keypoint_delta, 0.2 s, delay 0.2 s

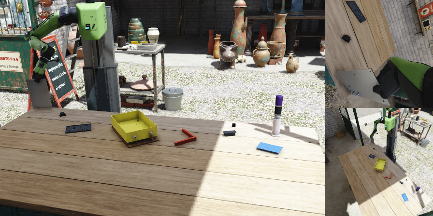R -867 631 2164, -49 87 12, 2 14 -99, 0, tips 17 30 123, 22 42 123, 5 40 121, -10 43 56. Base. Camera 1590, -1 37 93, 100 3 0

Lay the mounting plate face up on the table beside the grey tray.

R509483489488487520485490520t502529488i494485491m498487489r500500500 B500500500
